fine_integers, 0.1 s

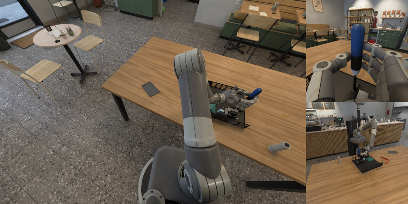R 575 -342 178, 24 -97 0, -97 -24 0, 26, tips 0 -27 175, 30 23 178, 0 23 178, -30 22 178. Base. Head 12 56. Camera 10 171 787, 55 12 -83, 21 -98 0
57458,-34237,17780,13803,-10830,13861,2589,0,-2661,17538,3034,2281,17761,0,2258,17772,-3034,2246,17752,0,0,0,2093,9771

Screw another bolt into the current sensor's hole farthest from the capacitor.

57449,-34129,19591,13799,-10840,13867,1119,0,-380,16668,3034,989,17280,0,905,17275,-3034,893,17289,-2,-1,0,2091,9771
